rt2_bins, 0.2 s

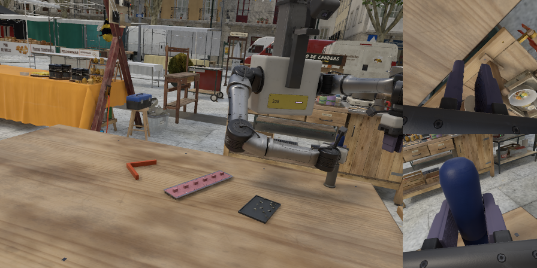R 378 93 165, -64 77 1, 77 64 0, 33. L 619 86 257, 0 0 -100, 0 100 0, 18. Base. Camera 1326 -719 501, -93 23 -28, 21 97 9

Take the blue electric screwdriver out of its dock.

0 128 128 128 128 128 128 255 128 128 128 128 128 128 207 128 128 128
